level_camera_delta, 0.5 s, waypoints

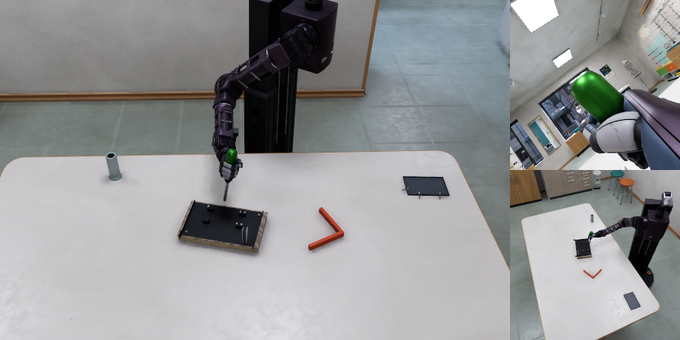R -31 1123 1262, 73 -3 -68, -66 -27 -70, 0, tips 30 54 86, 16 30 58, 5 29 58, -8 26 54, -18 25 52. Base. Camera 1328, 0 66 75, 100 -1 0

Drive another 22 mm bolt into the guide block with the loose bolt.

R664537576490440536500t499502498i500509487m500510492r499510492l501508486 B500500500
